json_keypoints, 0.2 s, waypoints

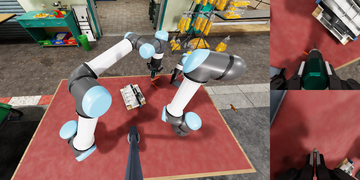R 503 -438 95, -40 35 -85, -84 24 49, 2. L 443 -195 317, -3 0 -100, 50 87 -2, 33. Camera -89 -5 852, 56 -4 -83, -6 -100 0
{"right": {"points": [551.0, -479.9, 196.4, 512.3, -440.8, 89.2, 494.2, -435.5, 99.8]}, "left": {"points": [446.6, -194.9, 436.6, 456.0, -171.9, 316.2, 429.6, -217.9, 317.1]}}

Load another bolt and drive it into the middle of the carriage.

{"right": {"points": [554.3, -463.8, 195.6, 510.5, -424.2, 90.7, 495.4, -416.7, 101.8]}, "left": {"points": [446.0, -194.7, 437.7, 447.7, -186.1, 317.6, 437.6, -203.6, 317.9]}}
